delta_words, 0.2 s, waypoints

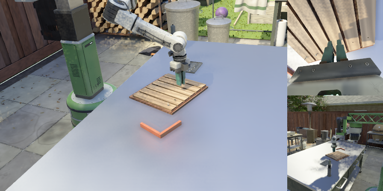R 115 729 1371, -1 100 -3, 81 2 59, 13. Base. Camera 1559, -5 50 87, 99 10 0

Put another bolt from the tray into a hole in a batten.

R right 52 away 89 tipaway 16 ccw 9 tipleft 13 B500500500
